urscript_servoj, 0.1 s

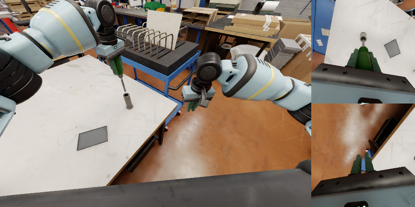R joints 106 43 -76 111 85 -98 66, 473 -191 171, 0 0 -100, 0 100 0, 12. L joints 124 13 -83 50 90 -101 98, 648 139 279, 0 0 -100, -87 50 0, 30. Torso joints 408. Base. Camera 190 -6 551, 65 -5 -76, -8 -100 0
servoj([1.8417, 0.7514, -1.3348, 1.9309, 1.4765, -1.7138, 1.1549]) # right
rq_move(228) # right
servoj([2.1643, 0.2315, -1.4555, 0.8767, 1.5785, -1.7606, 1.7033]) # left
rq_move(185) # left
set_torso([0.408])
set_base([0.000, 0.000, 0.0000])

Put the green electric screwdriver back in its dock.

servoj([2.1369, 0.2418, -1.4567, 0.8996, 1.5658, -1.7389, 1.7133]) # left
rq_move(253) # left
set_base([0.000, 0.000, 0.0001])
